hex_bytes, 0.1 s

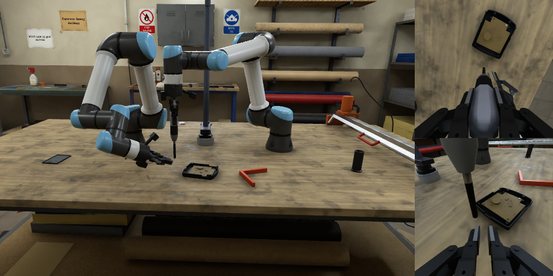R -172 432 1133, 75 45 49, 52 5 -85, 13. L -139 258 1172, 0 100 0, 18 0 -98, 31. Camera 1260, 0 28 96, 100 -1 0

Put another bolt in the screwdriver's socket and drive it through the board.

86A8CA89C892761815EA68F27CE82080A80B7E6BEA
